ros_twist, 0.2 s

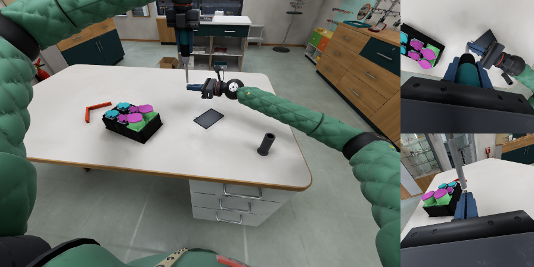R 779 135 174, 17 98 -10, 98 -17 -1, 2. L 781 144 338, 0 0 -100, 0 -100 0, 36. Base. Camera 144 10 524, 69 8 -72, 12 -99 0

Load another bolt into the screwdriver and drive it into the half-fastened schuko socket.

right_twist: {linear: {x: 0.000, y: 0.000, z: 0.000}, angular: {x: 0.00, y: 0.00, z: 0.00}}
right_gripper: {position: 0.003}
left_twist: {linear: {x: 0.003, y: 0.004, z: -0.014}, angular: {x: 0.00, y: 0.00, z: 0.00}}
left_gripper: {position: 0.030}
cmd_vel: {linear: {x: 0.000, y: 0.000}, angular: {z: 0.00}}
